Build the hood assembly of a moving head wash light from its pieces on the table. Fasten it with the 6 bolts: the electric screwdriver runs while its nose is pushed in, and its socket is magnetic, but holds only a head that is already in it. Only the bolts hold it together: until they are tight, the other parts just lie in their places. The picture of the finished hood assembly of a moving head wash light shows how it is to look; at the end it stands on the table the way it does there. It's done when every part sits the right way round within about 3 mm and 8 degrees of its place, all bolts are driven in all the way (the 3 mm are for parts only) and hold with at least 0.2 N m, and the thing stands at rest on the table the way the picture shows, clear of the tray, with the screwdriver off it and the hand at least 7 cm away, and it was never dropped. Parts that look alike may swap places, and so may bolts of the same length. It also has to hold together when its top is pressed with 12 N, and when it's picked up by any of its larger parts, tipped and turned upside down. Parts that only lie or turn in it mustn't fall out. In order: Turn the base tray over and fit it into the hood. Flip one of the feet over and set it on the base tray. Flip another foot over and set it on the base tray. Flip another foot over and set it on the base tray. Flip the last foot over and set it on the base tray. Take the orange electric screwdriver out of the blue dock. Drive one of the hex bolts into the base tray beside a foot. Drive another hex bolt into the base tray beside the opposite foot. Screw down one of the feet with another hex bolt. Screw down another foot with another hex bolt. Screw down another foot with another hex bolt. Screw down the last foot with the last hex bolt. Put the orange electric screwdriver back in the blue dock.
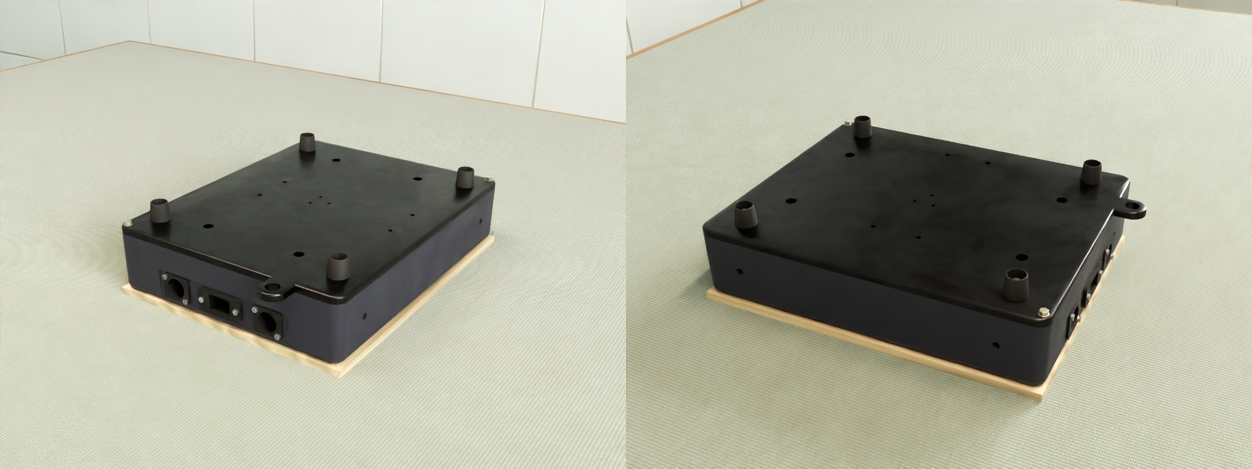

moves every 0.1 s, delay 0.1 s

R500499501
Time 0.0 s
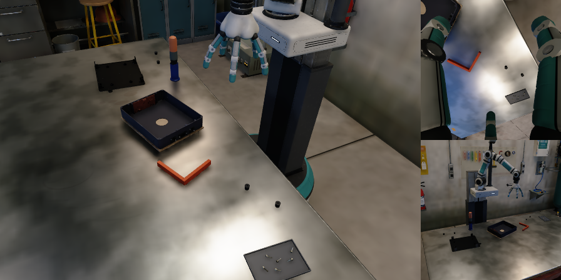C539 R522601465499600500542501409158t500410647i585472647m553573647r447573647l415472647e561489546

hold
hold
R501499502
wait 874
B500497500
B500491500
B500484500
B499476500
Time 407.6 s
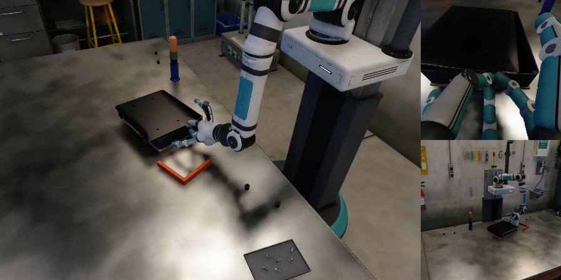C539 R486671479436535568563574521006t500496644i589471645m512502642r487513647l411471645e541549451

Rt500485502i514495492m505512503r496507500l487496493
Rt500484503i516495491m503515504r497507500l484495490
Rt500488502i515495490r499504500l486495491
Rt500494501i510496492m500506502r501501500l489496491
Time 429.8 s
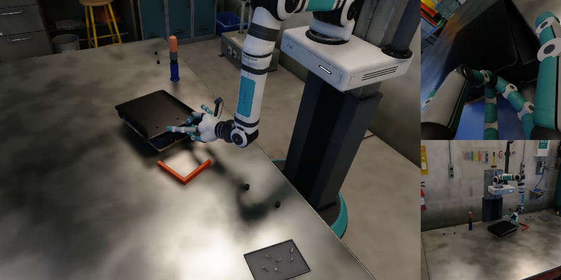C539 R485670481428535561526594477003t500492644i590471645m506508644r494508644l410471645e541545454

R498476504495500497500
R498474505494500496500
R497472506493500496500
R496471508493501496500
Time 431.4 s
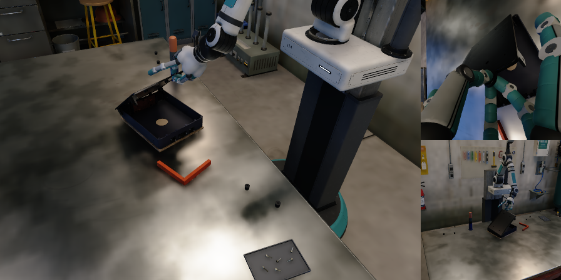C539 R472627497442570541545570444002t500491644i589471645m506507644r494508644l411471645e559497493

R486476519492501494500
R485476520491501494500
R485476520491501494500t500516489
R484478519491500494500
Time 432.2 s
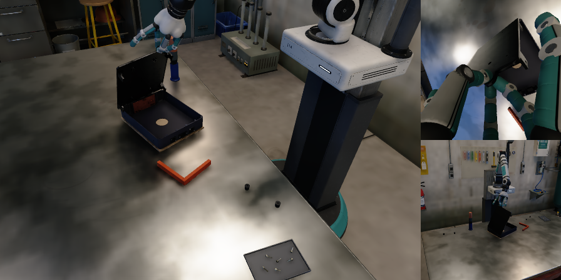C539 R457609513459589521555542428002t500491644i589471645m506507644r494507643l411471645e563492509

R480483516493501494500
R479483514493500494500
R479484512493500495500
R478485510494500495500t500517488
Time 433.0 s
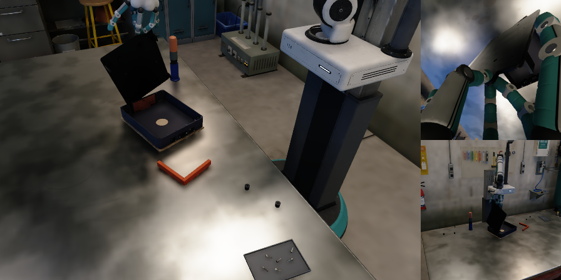C539 R439598522476597505559519422002t500491645i589471645m505507644r494507643l411471645e548502515

R480487502497500496500
R481487500497500497500
R482487499498499497500
R486487498498499498500
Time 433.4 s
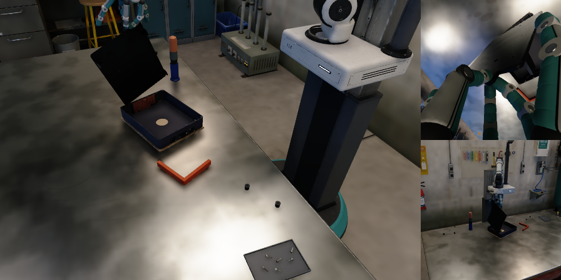C539 R430594523482598500560511421002t500491645i589471645m505507644r494507643l411471645e539510516

R488489497499498498500r510487490
R491490497499498498500
R493491496499498499500
R496491496499498499500t500518488
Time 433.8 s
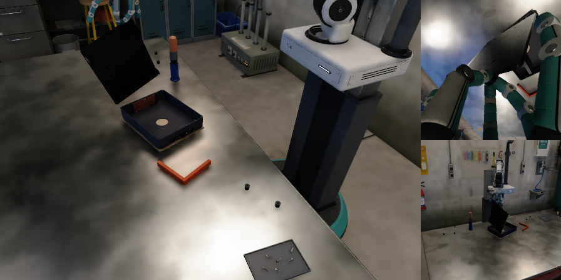C539 R425591522486599499562508422002t500491645i589471645m505507644r494507644l411471645e535514516

R498491497
R499492498500498500500
R501493498500498500500t500518487r510487489
R502495498
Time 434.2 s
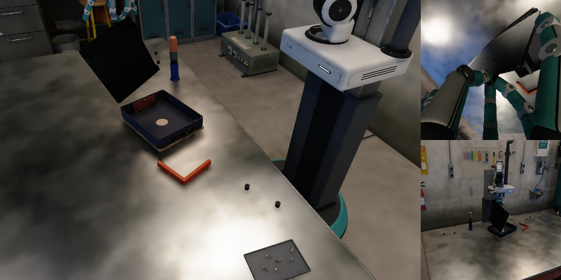C539 R423589520487599497565507424002t500491645i589471645m505507644r494507644l411471645e533517516

R503496499500499500500
hold
hold
hold
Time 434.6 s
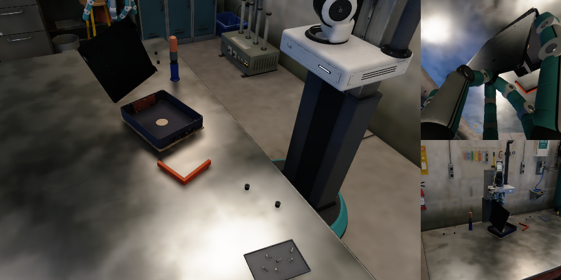C539 R424588520487599497566506425002t500491645i589471645m505507644r494507644l411471645e533517516

hold
hold
hold
Rm491488491
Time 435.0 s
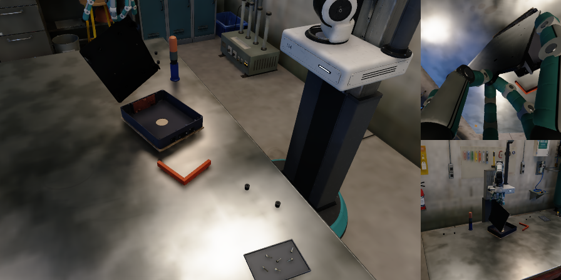C539 R424588520487599497566506425002t500491645i589471645m505507644r494507644l411471645e533517516

hold
hold
Rt500519487
hold
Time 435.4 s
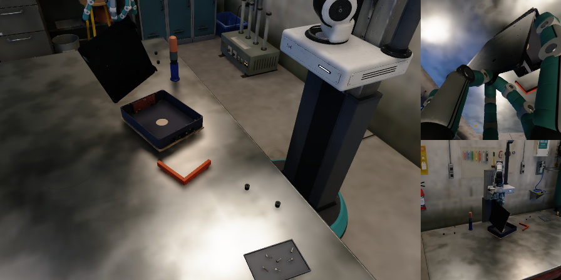C539 R423588520487599497566506425002t500491645i589471645m505507644r494507644l411471645e533517516

hold
hold
hold
Rt500519486
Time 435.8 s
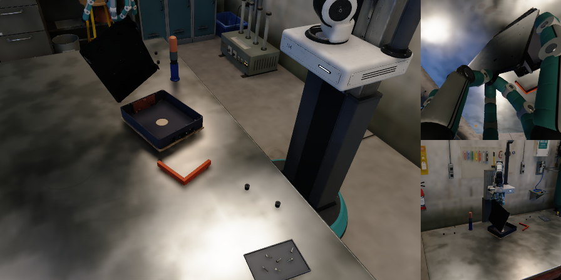C539 R424588520487599497566506425001t500491645i589471645m506507644r494507644l411471645e533517516

hold
hold
hold
hold
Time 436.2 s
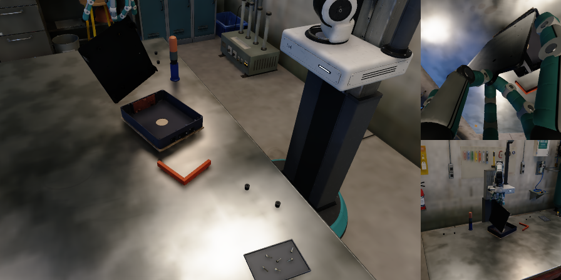C539 R423588520487599497566506425001t500491645i589471645m506507644r494507644l411471645e533517516

hold
hold
hold
hold
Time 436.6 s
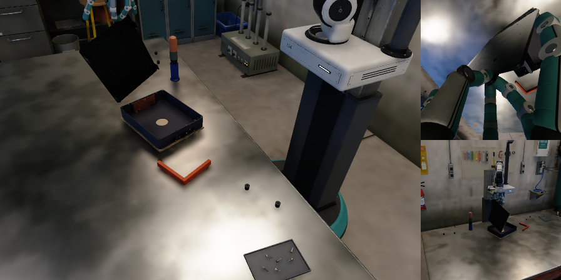C539 R423588520487599497566506425001t500491645i589471645m506507644r494507644l411471645e533517516

hold
hold
hold
hold
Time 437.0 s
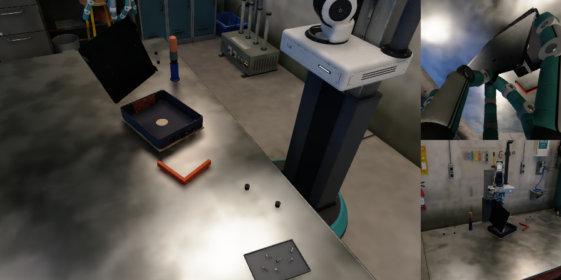C539 R423588520487599497566506425001t500491645i589471645m506507644r494507644l411471645e533517516

hold
hold
hold
hold
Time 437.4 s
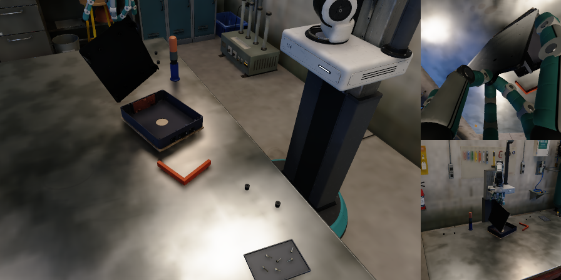C539 R423588520487599497566506425001t500491645i589471645m506507644r494507644l411471645e533517516

hold
hold
hold
hold
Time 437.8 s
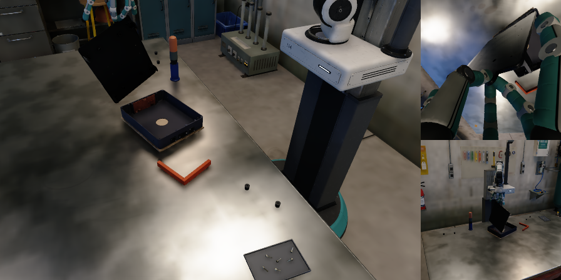C539 R423588520487599497566506425001t500491645i589471645m506507644r494507644l411471645e533517516

hold
Rr510487490
hold
hold
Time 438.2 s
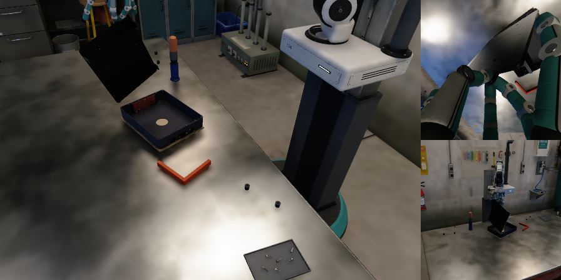C539 R423588520487599497566506425002t500491645i589471645m506507644r494507644l411471645e533517516

hold
hold
Rt500520486
hold
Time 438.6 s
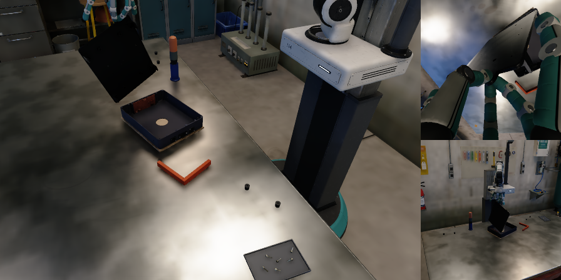C539 R423588520487599497566506425002t500491645i589471645m506507644r494507644l411471645e533517516

hold
Rr510486489
hold
hold
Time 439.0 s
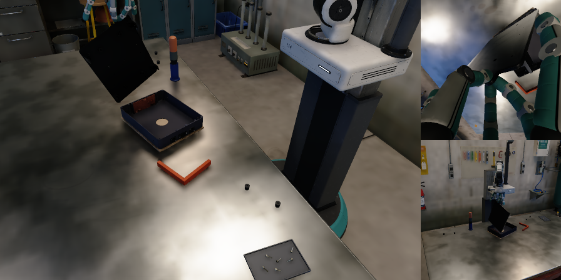C539 R423588520487599497566506425001t500491645i589471645m506507644r494507644l411471645e533517516

hold
hold
hold
hold
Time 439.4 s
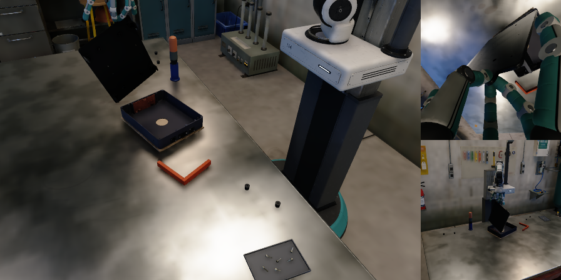C539 R423588520487599497566506425001t500491645i589471645m506507644r494507644l411471645e533517516

hold
hold
hold
hold
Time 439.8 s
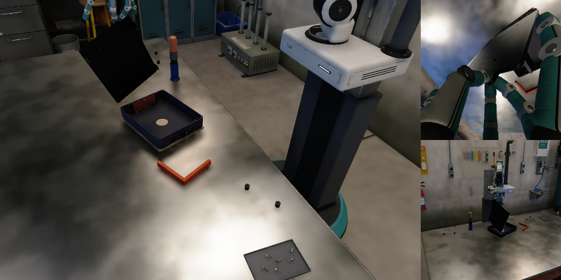C539 R423588520487599497566506425001t500491645i589471645m506507644r494507644l411471645e533517516

hold
hold
hold
hold
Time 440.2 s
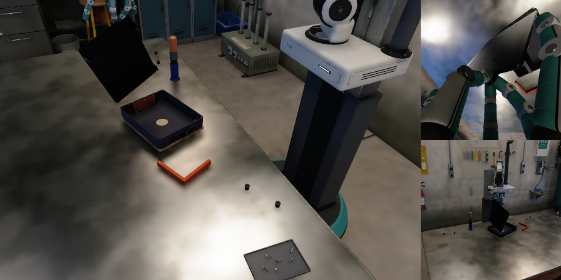C539 R423588520487599497566506425001t500491645i589471645m506507644r494507644l411471645e533517516

hold
hold
Rm491488491
hold
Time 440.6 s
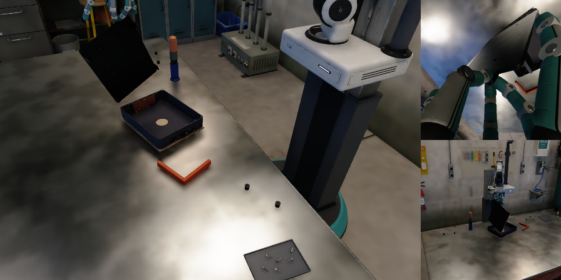C539 R423588520487599497566506425001t500491645i589471645m506507644r494507644l411471645e533517516

hold
hold
hold
hold
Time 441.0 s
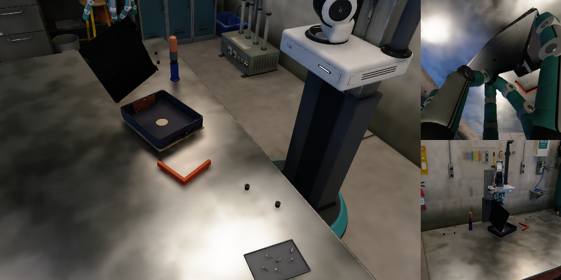C539 R423588520487599497566506425001t500491645i589471645m506507645r494507644l411471645e533517516

hold
hold
hold
hold
hold
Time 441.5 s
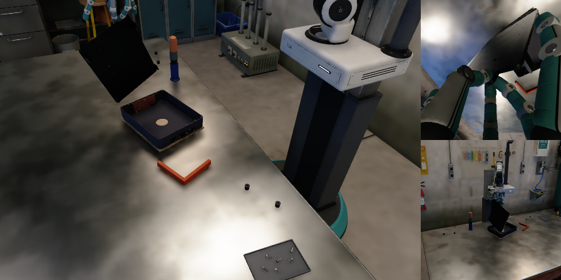C539 R423588520487599497566506425001t500491645i589471645m506507645r494507644l411471645e533517516

hold
hold
Rt500520485
hold
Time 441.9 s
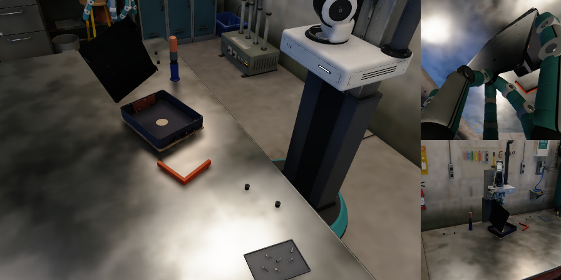C539 R423588520487599497566506425001t500491645i589471645m506507645r494507644l411471645e533517516

hold
hold
hold
hold
hold
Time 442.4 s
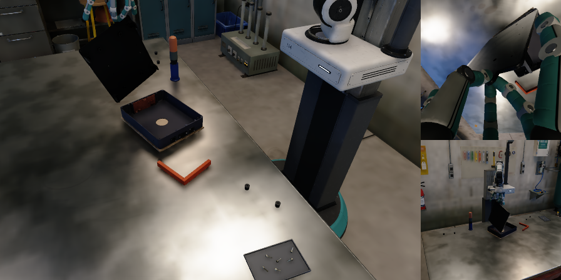C539 R423588520487599497566506425001t500491645i589471645m506507645r494507644l411471645e533517516

hold
hold
hold
hold
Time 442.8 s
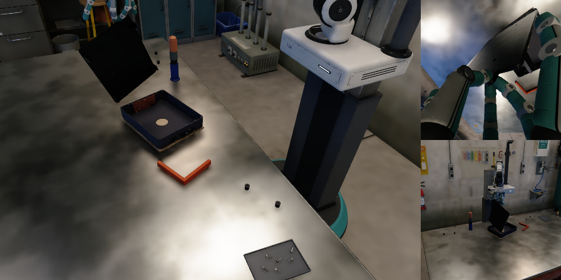C539 R423588520487599497566506425001t500491645i589471645m506507645r494507644l411471645e533517516

hold
hold
Rm492488491
hold
hold
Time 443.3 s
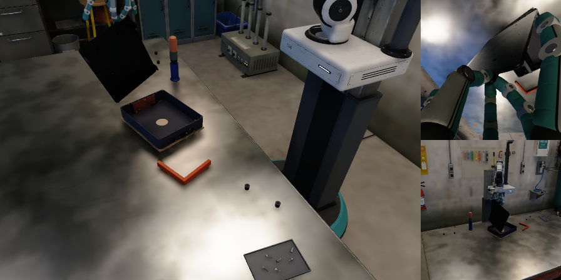C539 R423588520487599497566506425001t500491645i589471645m506507645r494507644l411471645e533517516

hold
hold
hold
hold
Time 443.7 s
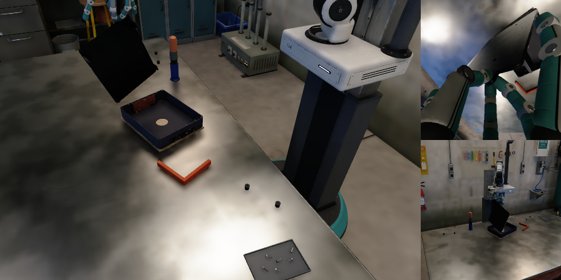C539 R423588520487599497566506425001t500491645i589471645m506507645r494507644l411471645e533517516

hold
hold
hold
hold
hold
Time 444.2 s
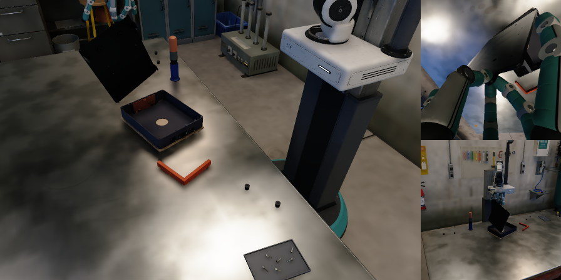C539 R423588520487599497566506425001t500491645i589471645m506507645r494507644l411471645e533517516

hold
hold
hold
hold
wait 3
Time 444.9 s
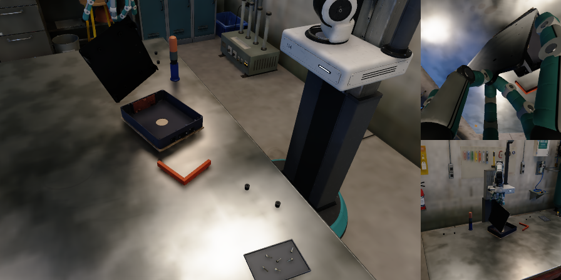C539 R423588520487599497566506425001t500491645i589471645m506507645r494507644l411471645e533517516

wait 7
Rr509486489
hold
hold
hold
hold
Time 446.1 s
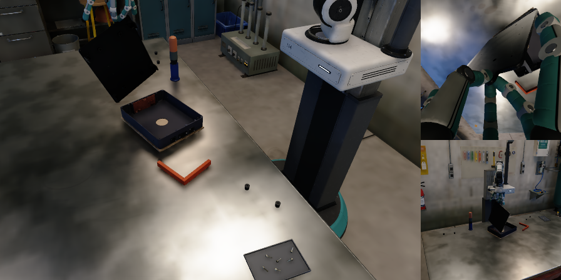C539 R423588520487599497566506425001t500491645i589471645m506507645r494507644l411471645e533517516

hold
hold
hold
hold
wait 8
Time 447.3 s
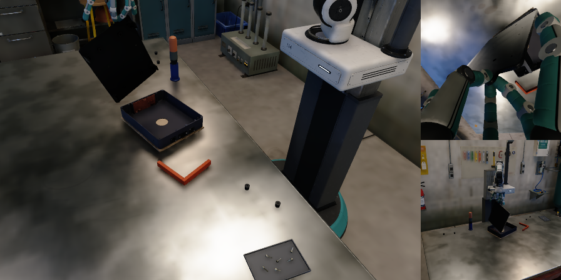C539 R423588520487599497566506425001t500491645i589471645m506507645r494507644l411471645e533517516

hold
hold
hold
hold
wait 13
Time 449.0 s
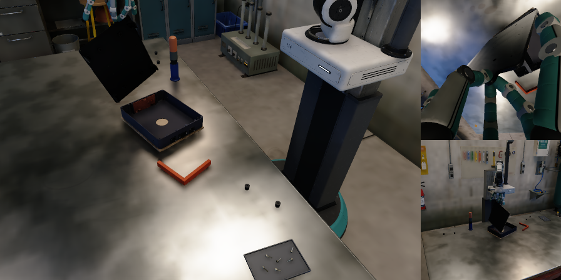C539 R423588520487599497566506425001t500491645i589471645m506507645r494507644l411471645e533517516

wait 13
Rm491489491
hold
hold
hold
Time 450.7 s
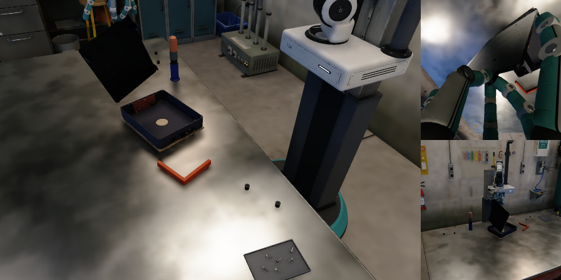C539 R423588520487599497566506425001t500491645i589471645m506507645r494507644l411471645e533517516

hold
hold
hold
Rm492488491
Rr510487489
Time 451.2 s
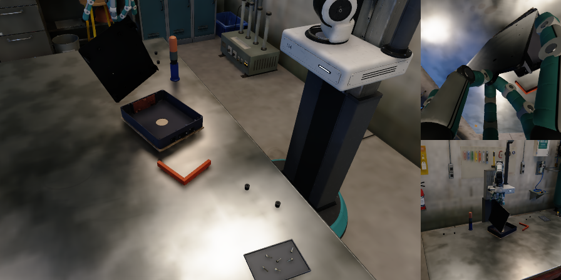C539 R423588520487599497566506425001t500491645i589471645m506507645r494507644l411471645e533517516

hold
hold
hold
hold
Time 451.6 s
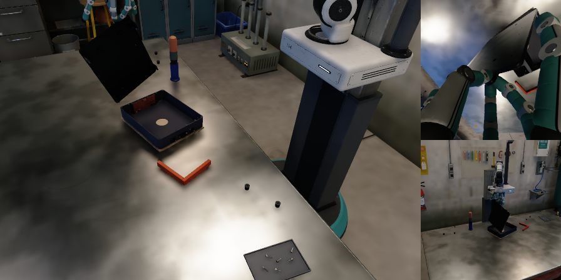C539 R423588520487599497566506425001t500491645i589471645m506507645r494507644l411471645e533517516

hold
hold
hold
hold
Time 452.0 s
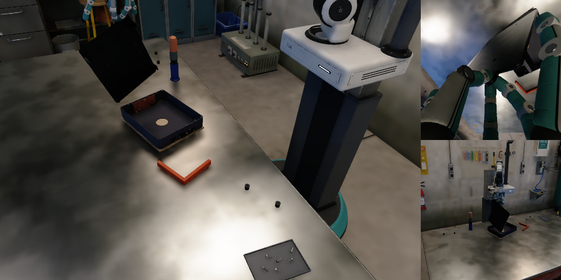C539 R423588520487599497566506425001t500491645i589471645m506507645r494507644l411471645e533517516

hold
hold
Rr509486489
hold
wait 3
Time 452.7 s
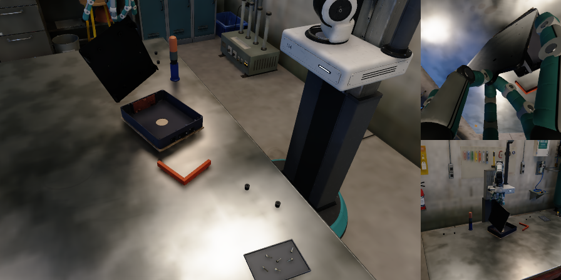C539 R423588520487599497566506425001t500491645i589471645m506507645r494507644l411471645e533517516

hold
hold
hold
hold
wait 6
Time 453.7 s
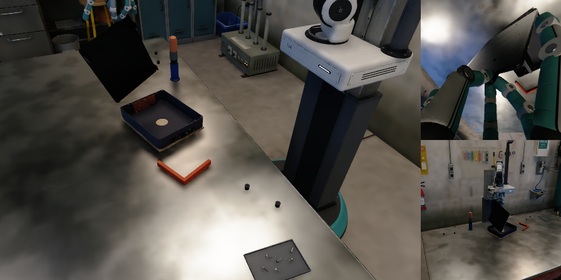C539 R423588520487599497566506425001t500491645i589471645m506507645r494507644l411471645e533517516

hold
hold
hold
hold
hold
hold
hold
hold
Rm492489492
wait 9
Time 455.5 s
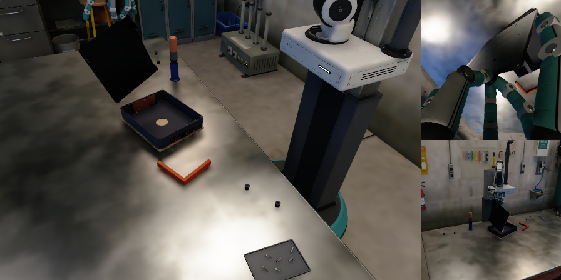C539 R423588520487599497566506425002t500491645i589471645m506507645r494507644l411471645e533517516

hold
hold
hold
hold
Rm492489491
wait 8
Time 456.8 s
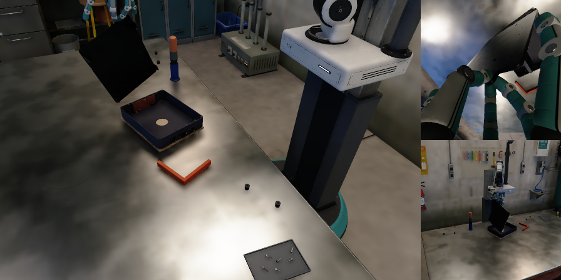C539 R423588520487599497566506425001t500491645i589471645m506507644r494507644l411471645e533517516

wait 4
Rm492489492r510487489
hold
hold
hold
